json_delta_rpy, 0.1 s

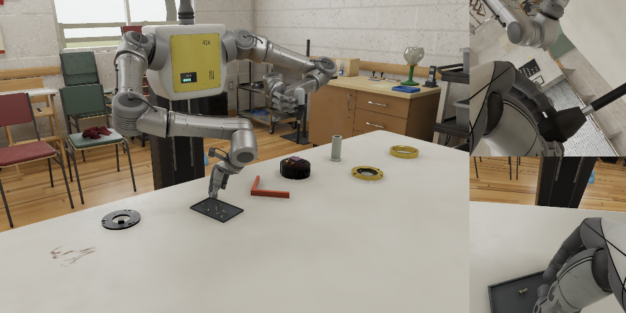R 497 -176 33, -10 -38 -92, -91 41 -7, 0, tips 18 39 123, 19 62 124, 7 47 80, -11 43 72. L 541 153 289, 98 17 -12, -17 98 3, 27, tips 15 -28 134, 25 -70 135, 7 -71 135, -11 -71 131. Base. Camera 1479 -739 583, -78 52 -35, 56 83 -2

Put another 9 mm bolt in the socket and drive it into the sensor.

{"right": {"position": {"x": -1.5, "y": -2.5, "z": -1.2}, "rotation": {"roll": 0.2, "pitch": 0.9, "yaw": 4.9}}, "left": {"grip": 0.12}}
